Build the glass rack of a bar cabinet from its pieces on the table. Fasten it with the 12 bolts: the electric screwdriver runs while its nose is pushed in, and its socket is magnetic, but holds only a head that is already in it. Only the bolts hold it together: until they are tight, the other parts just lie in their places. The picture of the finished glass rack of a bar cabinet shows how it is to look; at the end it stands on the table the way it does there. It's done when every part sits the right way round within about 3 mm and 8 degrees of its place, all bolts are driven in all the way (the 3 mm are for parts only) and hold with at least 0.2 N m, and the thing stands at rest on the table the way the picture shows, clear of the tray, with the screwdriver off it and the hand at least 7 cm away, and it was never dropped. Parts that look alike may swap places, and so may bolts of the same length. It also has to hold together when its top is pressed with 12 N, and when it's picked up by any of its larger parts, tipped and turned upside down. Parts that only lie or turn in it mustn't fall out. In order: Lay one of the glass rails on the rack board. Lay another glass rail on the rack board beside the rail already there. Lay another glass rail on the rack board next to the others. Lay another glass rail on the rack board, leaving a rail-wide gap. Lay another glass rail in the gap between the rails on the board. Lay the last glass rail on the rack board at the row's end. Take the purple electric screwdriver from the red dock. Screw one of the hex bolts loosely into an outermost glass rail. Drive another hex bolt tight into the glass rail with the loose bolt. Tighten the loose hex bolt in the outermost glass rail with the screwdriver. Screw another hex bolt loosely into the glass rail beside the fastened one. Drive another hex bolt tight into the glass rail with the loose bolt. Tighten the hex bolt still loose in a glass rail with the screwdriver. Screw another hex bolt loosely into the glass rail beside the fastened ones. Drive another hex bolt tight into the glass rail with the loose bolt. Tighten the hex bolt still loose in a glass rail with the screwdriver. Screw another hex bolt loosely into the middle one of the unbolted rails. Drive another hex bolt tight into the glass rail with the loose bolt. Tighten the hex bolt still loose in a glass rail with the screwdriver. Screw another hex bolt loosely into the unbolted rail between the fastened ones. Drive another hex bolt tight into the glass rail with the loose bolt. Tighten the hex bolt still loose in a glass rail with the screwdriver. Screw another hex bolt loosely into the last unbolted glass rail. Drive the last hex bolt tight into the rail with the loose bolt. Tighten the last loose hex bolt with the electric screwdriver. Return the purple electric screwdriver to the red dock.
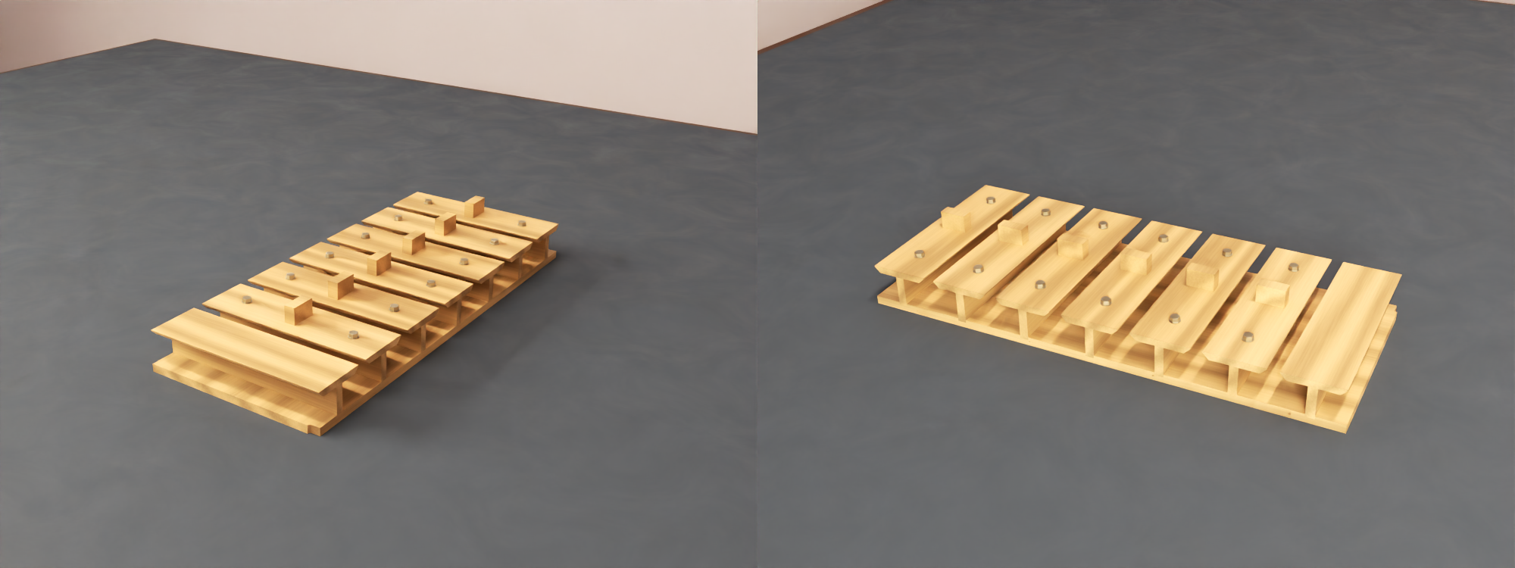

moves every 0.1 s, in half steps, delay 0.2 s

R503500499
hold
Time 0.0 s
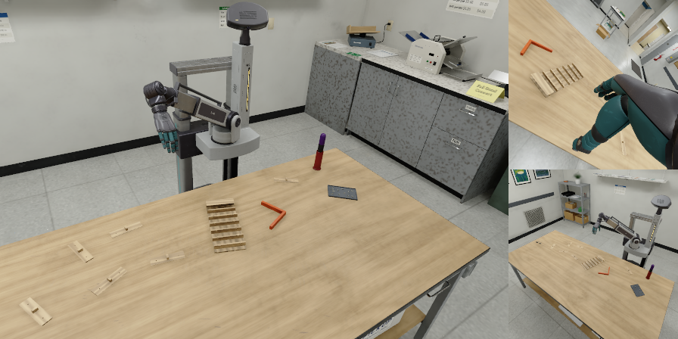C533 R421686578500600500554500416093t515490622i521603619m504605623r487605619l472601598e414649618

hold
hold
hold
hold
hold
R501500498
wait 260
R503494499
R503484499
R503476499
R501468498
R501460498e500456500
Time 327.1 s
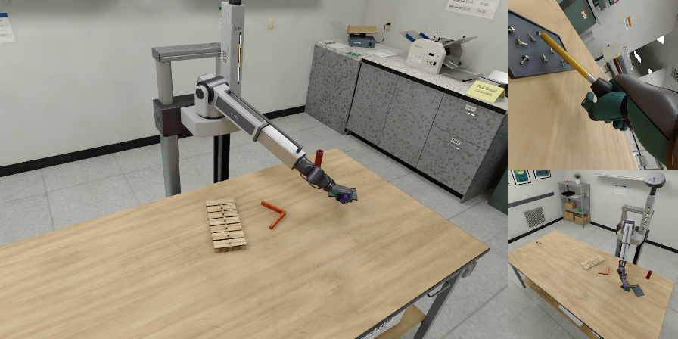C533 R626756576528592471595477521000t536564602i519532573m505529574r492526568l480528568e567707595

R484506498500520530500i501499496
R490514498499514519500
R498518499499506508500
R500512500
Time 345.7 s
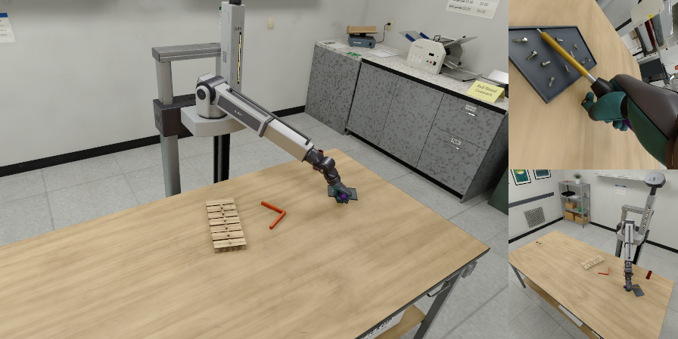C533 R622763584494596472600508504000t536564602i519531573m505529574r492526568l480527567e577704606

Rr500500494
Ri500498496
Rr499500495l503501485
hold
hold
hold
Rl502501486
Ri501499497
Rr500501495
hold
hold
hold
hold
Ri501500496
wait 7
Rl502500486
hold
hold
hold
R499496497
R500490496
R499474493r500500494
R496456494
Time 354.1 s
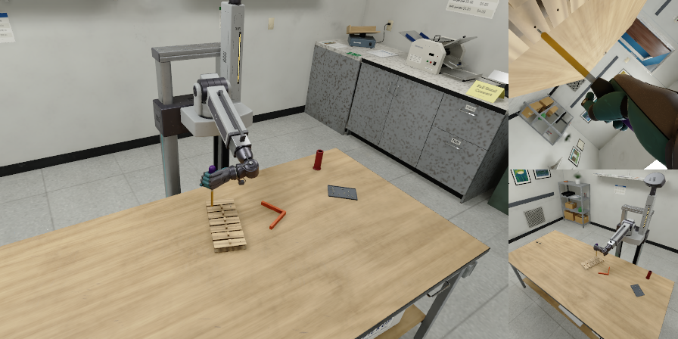C533 R454719563409509540462519410000t536564602i519531574m505529574r491526568l480528567e499697588

hold
hold
hold
hold
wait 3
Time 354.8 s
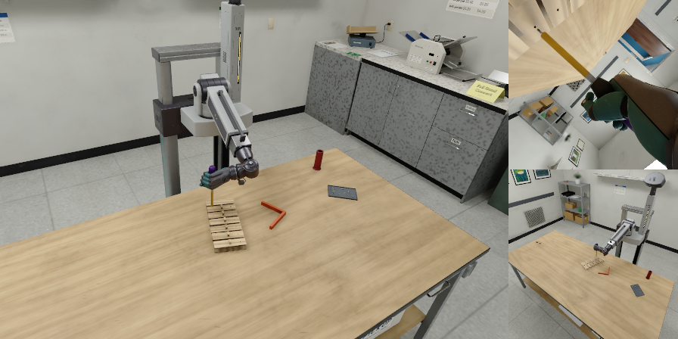C533 R454719563409509540462519410000t536564602i519531574m505529574r492526568l480528567e499697588

hold
Rl501501487
Rr500500495
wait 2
Rl502501486
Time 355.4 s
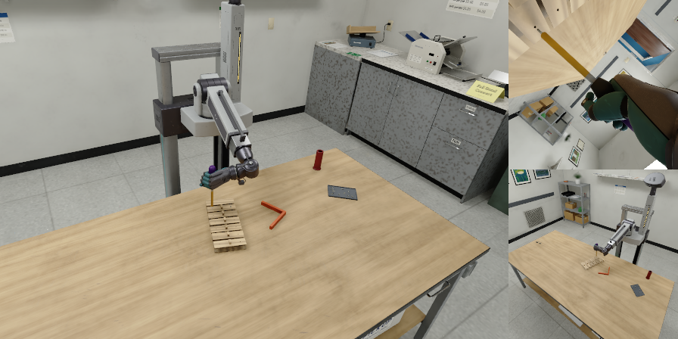C533 R454719563409509540462519410000t536564602i519531574m505529574r492526568l480528568e499697588

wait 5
R501502498
R501504498
hold
hold
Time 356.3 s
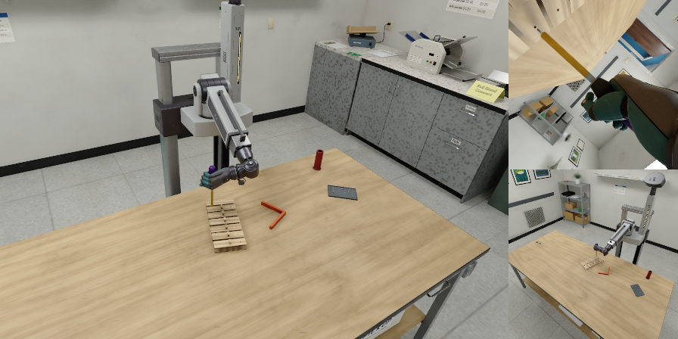C533 R454719563409509541462519410000t536564602i519531574m505529574r492526568l480528568e500697588

R501500498
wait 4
Rl502500485
hold
hold
hold
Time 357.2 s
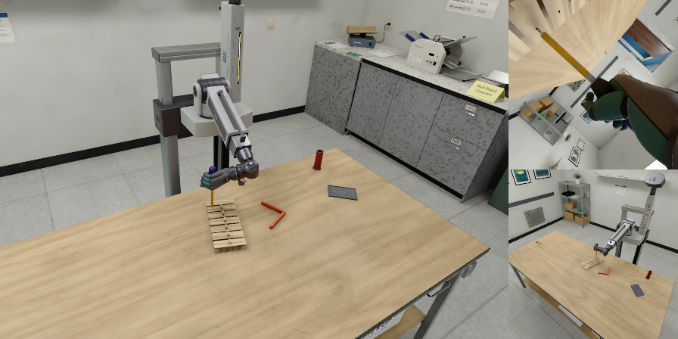C533 R454720563409509540462519410000t536564602i519531574m505529574r492526568l480528567e500697588

hold
hold
hold
Ri501500496
hold
hold
hold
hold
Ri501499496
hold
hold
Rl503501485
hold
hold
hold
Rl502501486
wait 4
Ri501498497
R500500500
R500504500l501500486
R500506500
Ri501499496
Rl502501486
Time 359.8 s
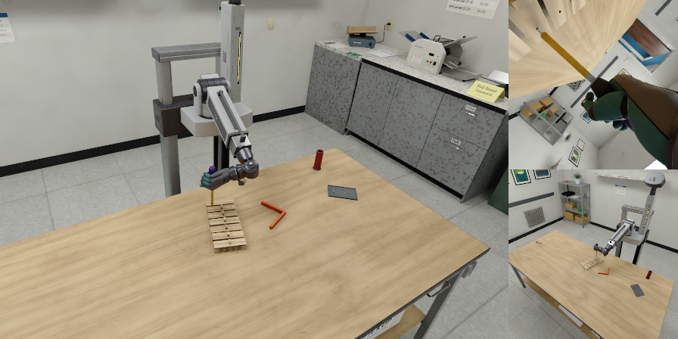C533 R454720563409509541462519410000t536564602i519531574m505529574r492526568l480527567e500698588

hold
hold
hold
hold
Ri501500496r500501495
Rl502501486
hold
hold
hold
hold
Ri500499496
hold
hold
hold
hold
hold
Rr499500495
hold
hold
hold
Ri501499497
Rr500500495l502501485
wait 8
R499502497
R501504498
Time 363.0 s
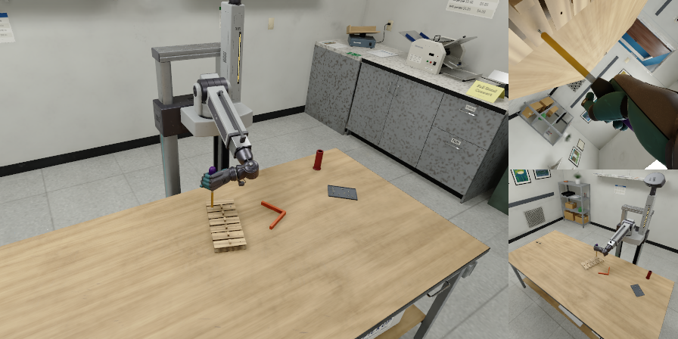C533 R454721563409509540462519410000t536564602i519531574m505529574r491526568l480528567e500698588

R501504498
hold
R499502497
R501504498
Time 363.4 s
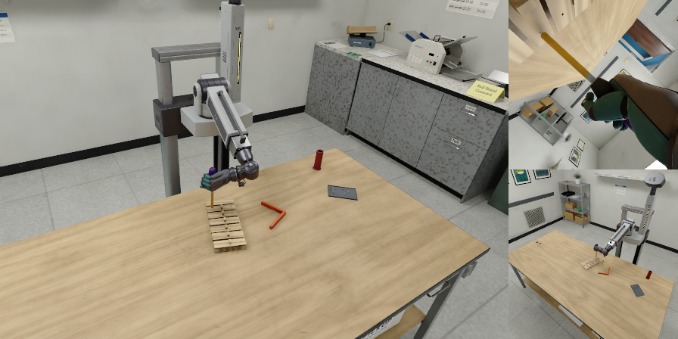C533 R454721563409509541462519410000t536564602i519531574m505529574r491526568l480528567e500699588

R500502500
Rr501500495
hold
hold
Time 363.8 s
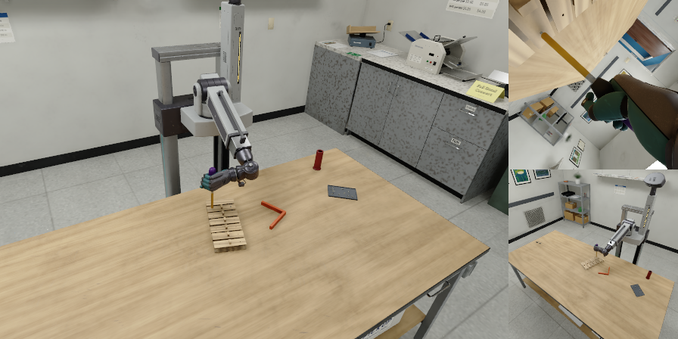C533 R454722563409510541462519410000t536564602i519531574m505529574r492526568l480528567e499699588

hold
Rr500501495
hold
Ri502499496
hold
hold
Ri501499496r499500495
hold
hold
hold
hold
hold
Ri500499496
hold
Rr500501495
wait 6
Rr501500495
hold
hold
hold
hold
Rr500500495
hold
hold
R501500498i501499496
Rr499501495
R503500499l502501486
hold
hold
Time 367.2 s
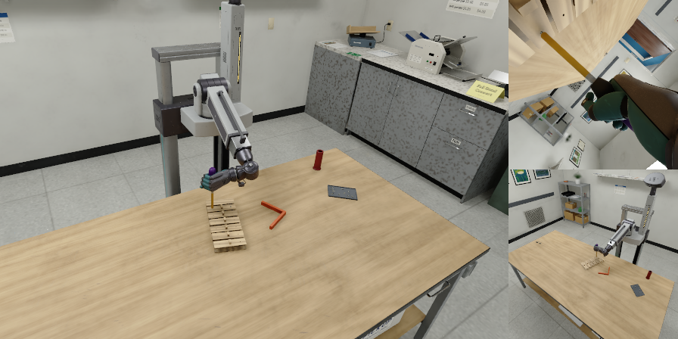C533 R454722563409510540462519410000t536564602i519531573m505529574r491526568l480528567e500699588

R499500497
Rr500500495
hold
hold
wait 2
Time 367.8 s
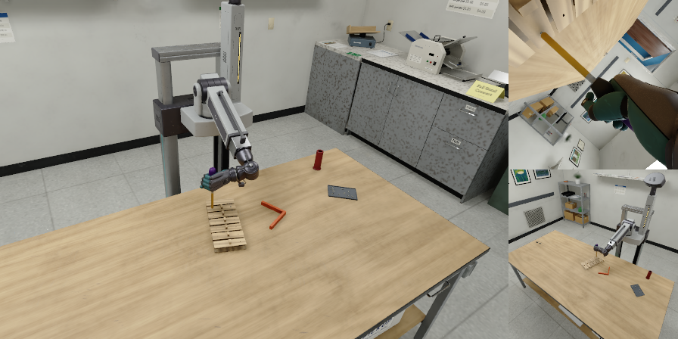C533 R454722563409510540462519410000t536564602i519531574m505529574r491526568l480528567e500699588

hold
hold
hold
hold
Ri501500496
hold
hold
hold
Ri501499496
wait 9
Rr501500495
hold
hold
hold
Rr500500495
hold
hold
Rr499500495
hold
Ri501498497
hold
hold
R501502498i501499496
R501504498
R501506498r500501495
R498508499
R499508497
R501508498
hold
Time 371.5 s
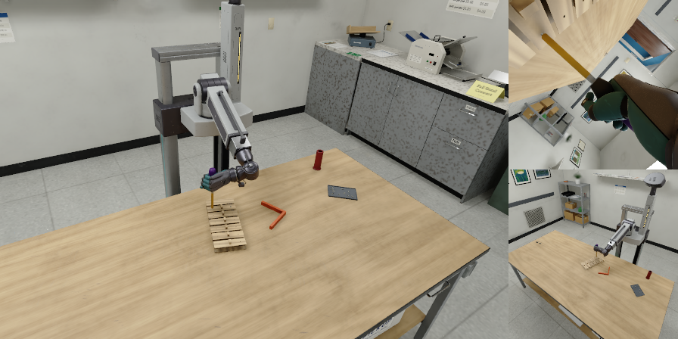C533 R454722563409510540462519409000t536564602i519531574m505529574r491526568l480528567e499699588

hold
R501506498502500501500
Ri501500496
hold
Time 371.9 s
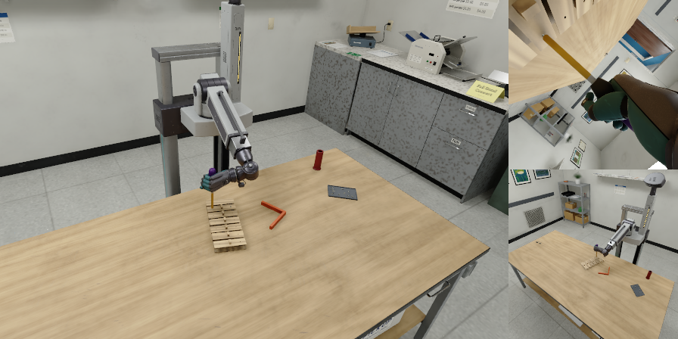C533 R454723563409511540462519409000t536564602i519531574m505529574r491526568l480527567e499700588

hold
R502506496r501500495
hold
hold
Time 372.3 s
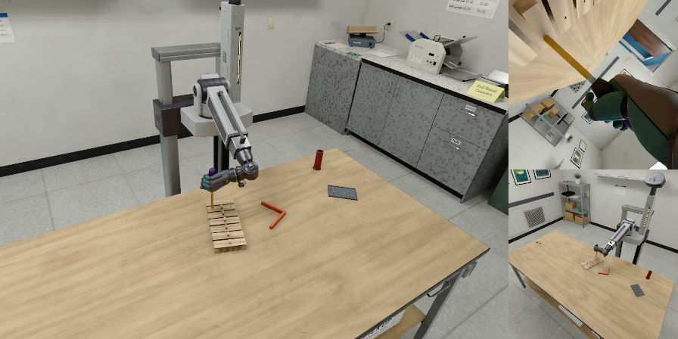C533 R454723563409511541462519409000t536564602i519532574m505529574r491526568l480528567e499700588

hold
Ri500499496
hold
R501506498
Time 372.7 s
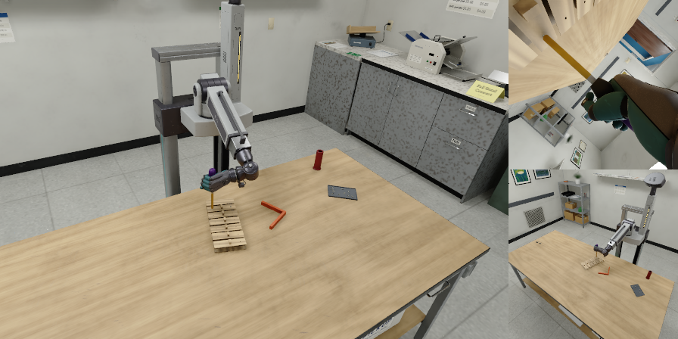C533 R454723563409511541462519410000t536564602i519532574m505529574r492526568l480527567e499700588

hold
Ri501499496
R502506496
Rr500501495
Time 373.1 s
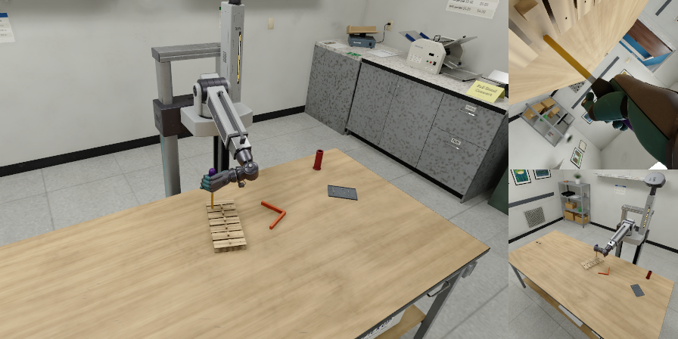C533 R454723563409511541462519409000t536564602i519532573m505529574r492526568l480527567e499700588

hold
R501506498
hold
hold
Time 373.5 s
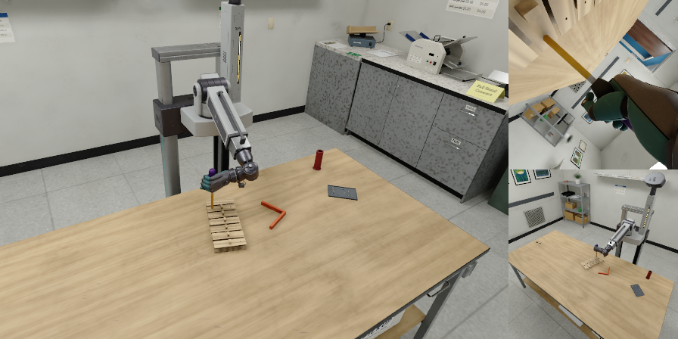C533 R454723563409511541462519410000t536564602i519531574m505529574r492526568l480528567e499700588

hold
R500506496
hold
R501506498
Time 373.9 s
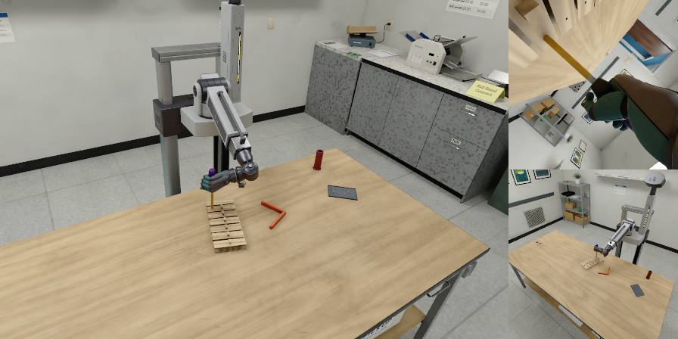C533 R454724563409511541462519409000t536564602i519531574m505529574r492526568l480528567e499700588

Rr499500495
hold
R502506496
Rr500500495
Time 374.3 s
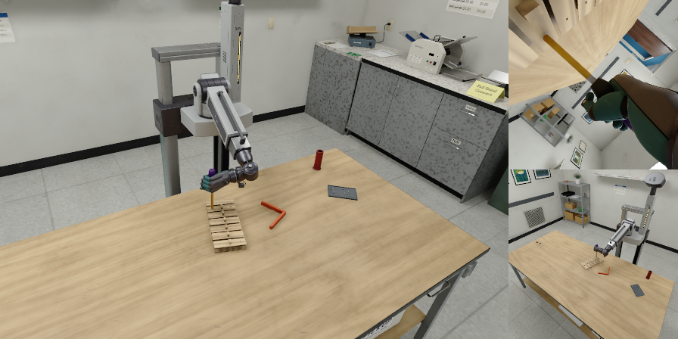C533 R454724563409511540462519409000t536564602i519531574m505529574r491526568l480527567e499700588

R501506498
R501506498
Rr501500495
Rl502500485
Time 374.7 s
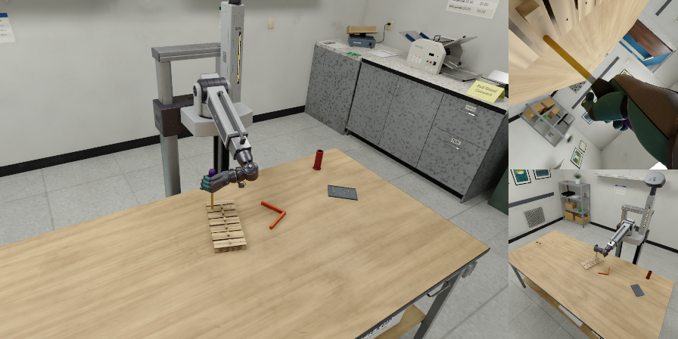C533 R454724563409511540462519409000t536564602i519532574m505529574r491526568l480528567e499700588

R501506498i502499496
Rl502500485
Rt498502499
Rt497502499i501499496l503500484
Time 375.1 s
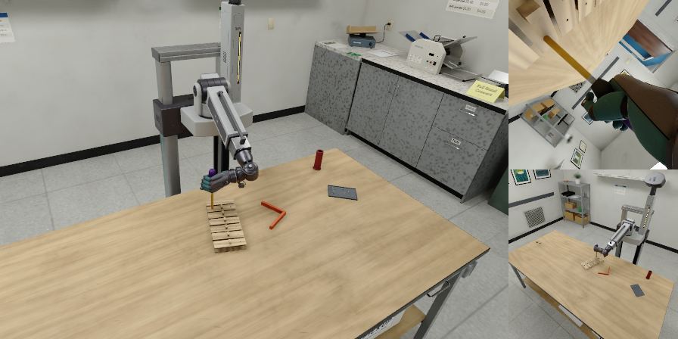C533 R454724563409511540462519409000t536564602i519531574m505529574r492526569l479528568e499700588

Rt498501499
hold
hold
hold
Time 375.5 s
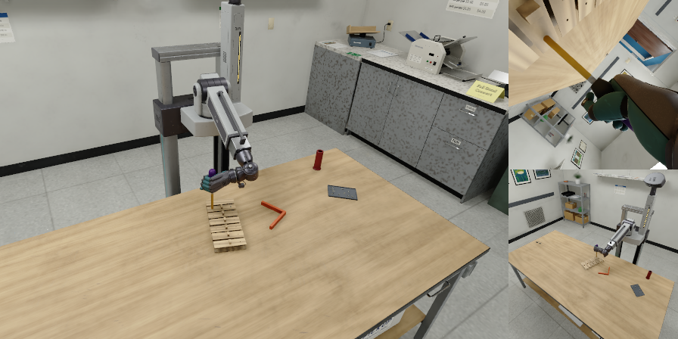C533 R454724563409511540462519409000t536564602i519531574m505529574r492526568l480527567e499700588

hold
hold
hold
hold
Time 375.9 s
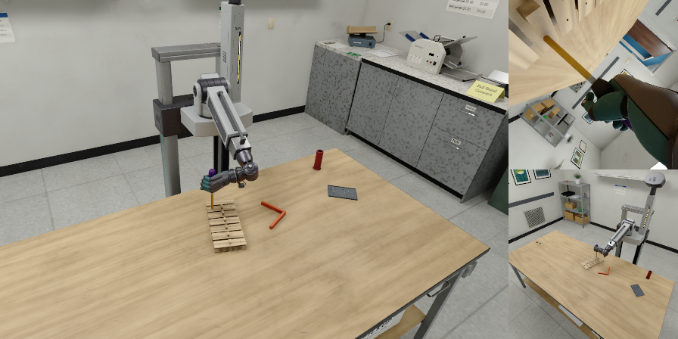C533 R454724563409511540462519409000t536564602i519531574m505529574r492526568l480527567e499700588

Ri500499496l503501485
hold
Rr500501494
hold
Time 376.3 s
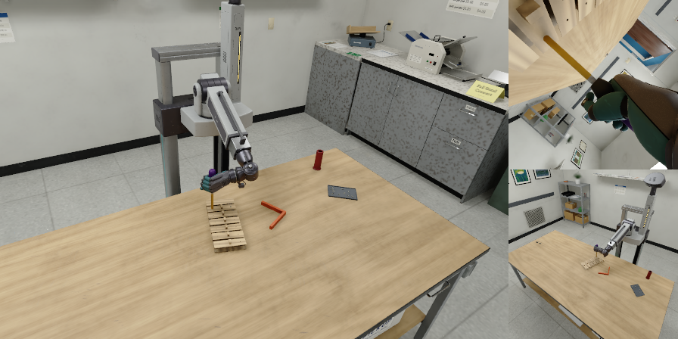C533 R454724563409511540462519409000t536564602i519531574m505529574r492526568l480527567e499700588

Ri501500496
hold
hold
hold
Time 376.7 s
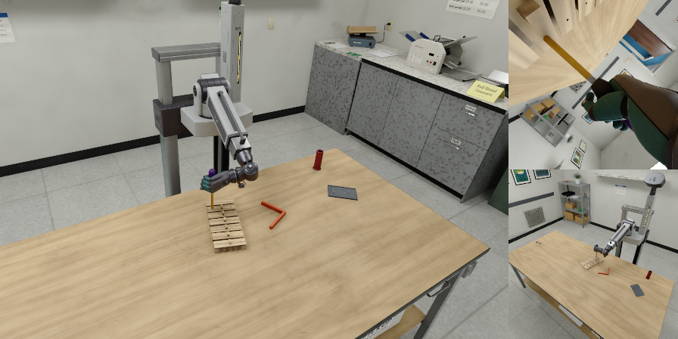C533 R454724563409511541462519409000t536564602i519531574m505529574r492526568l480527567e499700588

hold
hold
hold
hold
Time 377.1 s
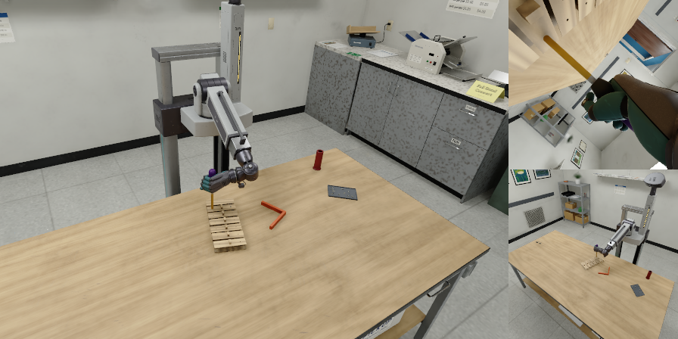C533 R454724563409511541462519409000t536564602i519531573m505529574r492526568l480527567e499700588

hold
hold
hold
hold
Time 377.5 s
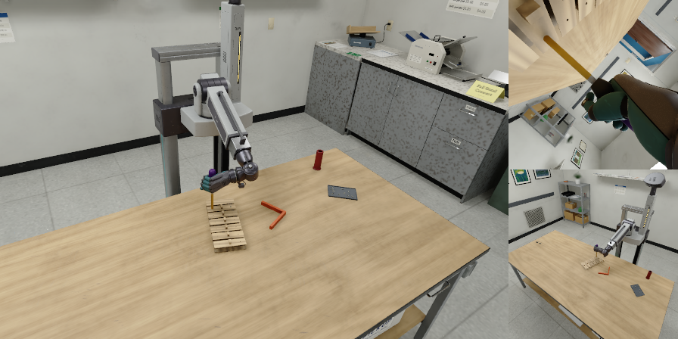C533 R454724563409511541462519409000t536564602i519531573m505529574r492526568l480527567e499700588

hold
hold
hold
hold
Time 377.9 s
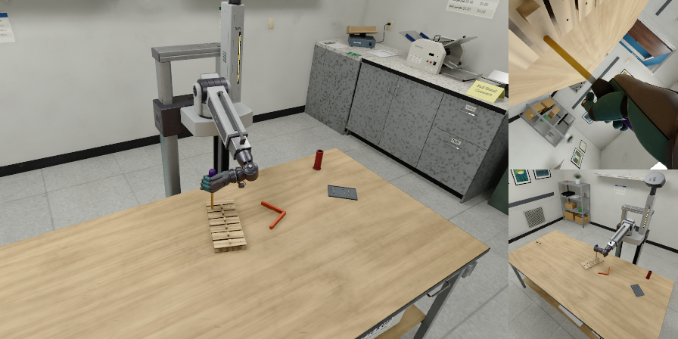C533 R454724563409511541462519409000t536564602i519531573m505529574r492526568l480527567e499700588

hold
hold
hold
hold
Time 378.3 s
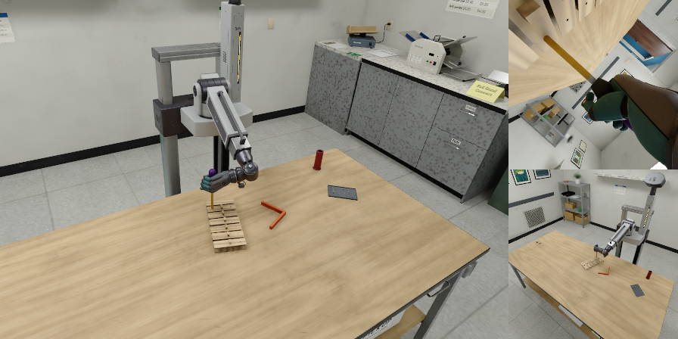C533 R454724563409511541462519409000t536564602i519531573m505529574r492526568l480527567e499700588

hold
hold
Rr501501495
R500504496502500501500
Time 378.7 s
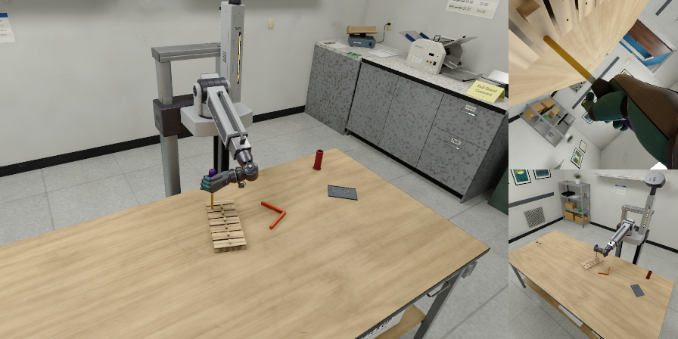C533 R454724563409511541462519409000t536564602i519531573m505529574r492526568l480527567e499700588

R496500494505500498500
R489498491509500493500i502500496
R480502485511500483500
R475508483514500478500
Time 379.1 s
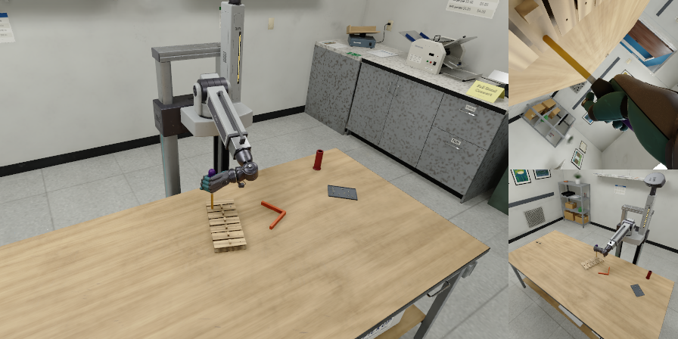C533 R453724563410512541462522410000t536564602i519531574m505529574r492526568l480527567e498698587

R472512484515502474500r500501494
R472514484514504471500
R472516484516504472500i501499496
R475516487514504476500r499500495l502501486
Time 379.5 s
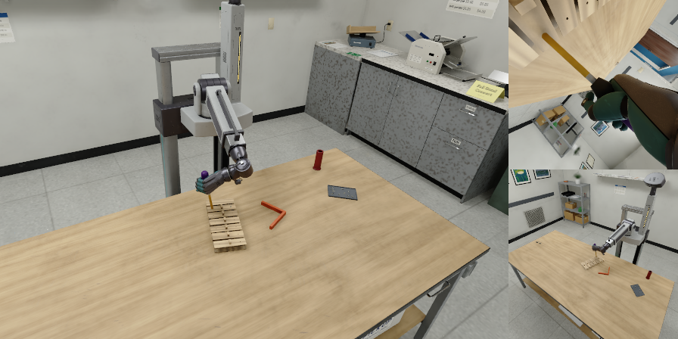C533 R448726560413524544466537414000t536564602i520532574m505529574r492526568l480527567e490692582

R482514490510504480500
R490508494506502485500
R495502496503500493500i500499495
R499494497
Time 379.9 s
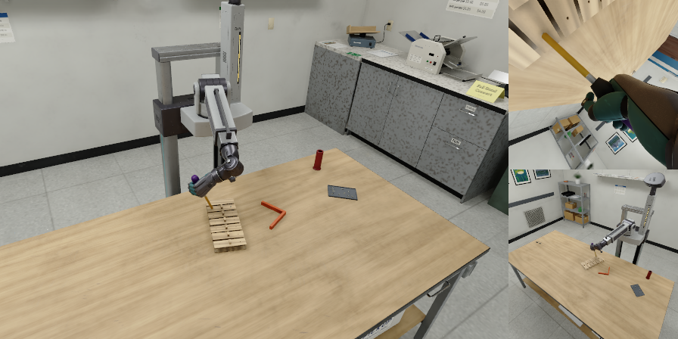C533 R443729558420533549471551419000t536564602i520532574m505529574r491526568l480528567e483689577

R499486497
R501482498
hold
hold
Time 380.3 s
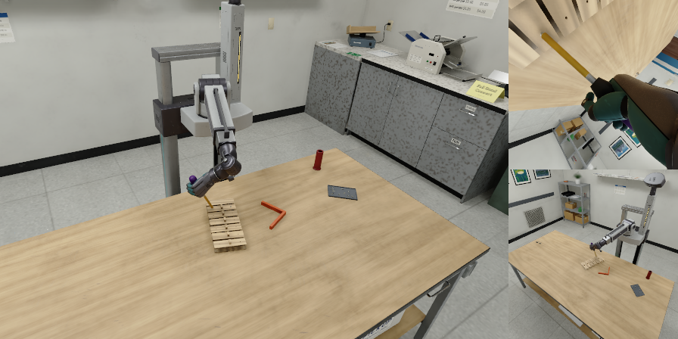C533 R443728557420534550472552419000t536564602i519531573m505529574r491526568l480528567e482687577

Rr500501494
hold
hold
Ri501499496
hold
hold
hold
Rr500500494
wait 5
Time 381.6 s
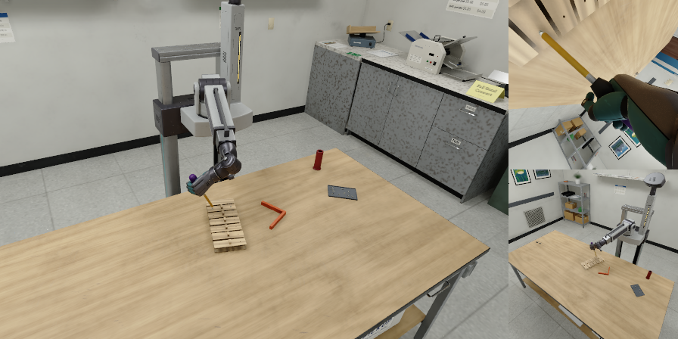C533 R443727557420534550472552419000t536564602i519531573m505529574r492526568l480527567e482686577

hold
Rl503501485
hold
hold
hold
hold
Rl502500485
hold
hold
hold
Rl502501486
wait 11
Rr500501495
hold
hold
hold
hold
hold
Ri501500496l503501486
hold
hold
hold
Rr500500494
hold
Rl502500486
hold
hold
Ri500499496
hold
hold
Ri501499496
hold
hold
hold
hold
Rr499500494
hold
hold
Rl502501486
hold
hold
hold
Rr500501494
hold
hold
hold
hold
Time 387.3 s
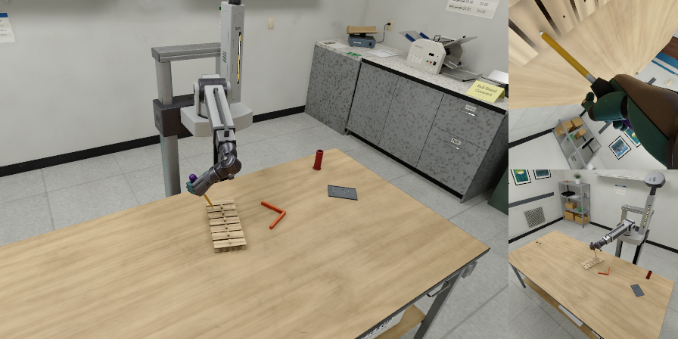C533 R443727557420534550472552419000t536564602i519531574m505529574r492526568l480527567e482686577

hold
hold
hold
hold
Rr500501494
hold
hold
hold
hold
hold
Rl503501486
Rr500500494
hold
hold
hold
Rl502501486
hold
hold
Ri502499496
hold
hold
hold
Ri501499496
hold
hold
hold
Ri500499496
hold
hold
Rl501500486
hold
hold
Rl502501486
hold
Rl503501486
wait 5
Rl502501486
hold
Rr500501495
R503494499
R508478501499500502500
R522466505497498507500
R548470514493496517500
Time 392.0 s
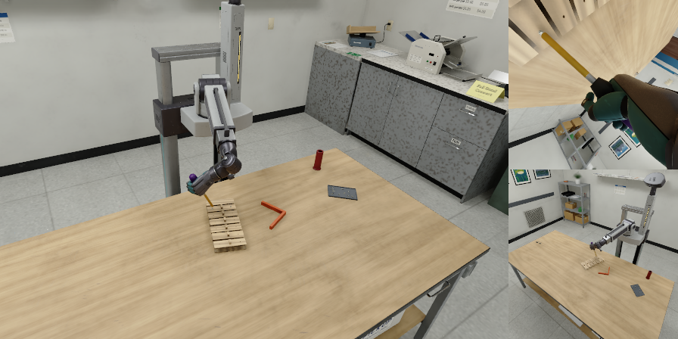C533 R443725558420533549472552419000t536564602i519531574m505529574r492526569l480528568e483685577

R573480522490496524500
R583486526489494528500
R585486524486492529500
R584486526481492529500
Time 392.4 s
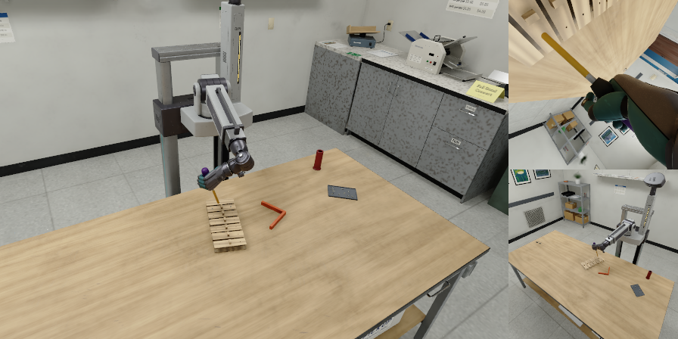C533 R457719562413523544467540414000t536564602i519531574m505529574r492526569l480528568e498687585

R576492525480494527500
R555506518484496517500
R535516510490498509500
R514520504496500505500r499500494
